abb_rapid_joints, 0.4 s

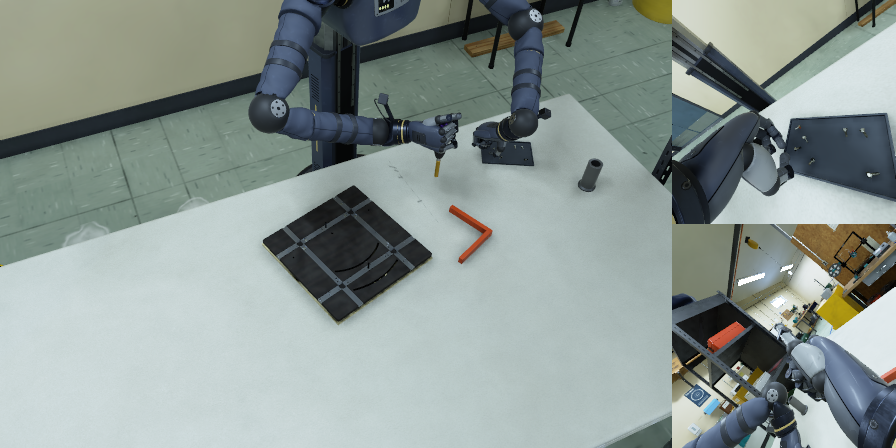R joints 55 55 -103 116 97 52 43, 474 -70 268, 27 95 13, 94 -29 18, 0, tips 65 95 80, 22 33 64, 5 30 59, -11 26 53, -28 40 72. L joints 59 16 -86 64 -91 101 41, 449 111 23, 0 0 -100, 99 -15 0, 0, tips 17 -36 107, 18 -58 108, 6 -44 74, -10 -40 66, -21 -39 59. Torso joints 737. Base. Camera 1246 -1119 1369, -49 41 -77, 64 77 0
T_ROB_R: MoveAbsJ [54.6,54.7,-103.3,116.4,96.9,52.1,43.3], vmax, fine, tool0;
T_ROB_R: g_MoveTo 0.0;
T_ROB_R: Set_thumb [65.4,95.3,80.1];
T_ROB_R: Set_index [21.5,33.4,64.4];
T_ROB_R: Set_middle [5.4,30.1,58.8];
T_ROB_R: Set_ring [-11.5,26.4,53.4];
T_ROB_R: Set_little [-27.6,40.0,71.6];
T_ROB_L: MoveAbsJ [59.2,16.3,-85.5,64.3,-90.8,101.5,40.9], vmax, fine, tool0;
T_ROB_L: g_MoveTo 0.2;
T_ROB_L: Set_thumb [17.3,-35.8,106.7];
T_ROB_L: Set_index [18.3,-58.2,108.0];
T_ROB_L: Set_middle [6.3,-43.8,74.4];
T_ROB_L: Set_ring [-9.5,-40.5,66.3];
T_ROB_L: Set_little [-21.4,-39.1,59.4];
Set_torso [737.3];
Set_base [0.0,0.0,0.0];

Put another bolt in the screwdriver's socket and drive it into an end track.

T_ROB_R: MoveAbsJ [54.7,55.0,-103.2,116.7,97.4,51.9,42.6], vmax, fine, tool0;
T_ROB_R: Set_thumb [64.0,96.0,80.1];
T_ROB_R: Set_index [21.5,33.9,62.5];
T_ROB_R: Set_middle [5.3,32.4,58.6];
T_ROB_R: Set_ring [-10.9,27.8,51.3];
T_ROB_R: Set_little [-27.7,39.9,68.7];
T_ROB_L: MoveAbsJ [58.8,14.6,-87.3,63.2,-92.5,101.4,38.2], vmax, fine, tool0;
T_ROB_L: g_MoveTo 0.6;
T_ROB_L: Set_thumb [17.2,-35.9,106.8];
T_ROB_L: Set_index [18.2,-58.7,107.9];
T_ROB_L: Set_middle [6.2,-44.1,74.1];
T_ROB_L: Set_ring [-9.5,-40.5,66.5];
T_ROB_L: Set_little [-21.3,-39.0,58.8];
